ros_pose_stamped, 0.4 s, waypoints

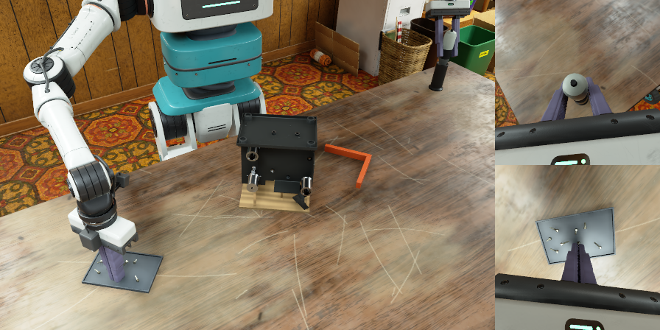R 574 -397 16, 0 0 -100, 76 64 0, 1. L 175 767 137, 54 -19 -82, -34 -94 0, 37. Base. Camera 1245 -359 798, -73 28 -63, 37 93 -1
right_pose: {position: {x: 0.5740, y: -0.3972, z: 0.0156}, orientation: {x: -0.422, y: -0.907, z: 0.000, w: 0.001}}
right_gripper: {position: 0.0015}
left_pose: {position: {x: 0.1748, y: 0.7673, z: 0.1368}, orientation: {x: 0.939, y: -0.167, z: 0.297, w: 0.051}}
left_gripper: {position: 0.0368}
base: {forward: 0.0000, left: 0.0000, turn_left: 0.000}

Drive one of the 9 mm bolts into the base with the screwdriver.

right_pose: {position: {x: 0.5739, y: -0.3973, z: 0.0175}, orientation: {x: -0.422, y: -0.907, z: 0.001, w: 0.001}}
right_gripper: {position: 0.0001}
left_pose: {position: {x: 0.1748, y: 0.7674, z: 0.1417}, orientation: {x: 0.938, y: -0.167, z: 0.299, w: 0.052}}
left_gripper: {position: 0.0268}
base: {forward: -0.0002, left: 0.0000, turn_left: 0.000}
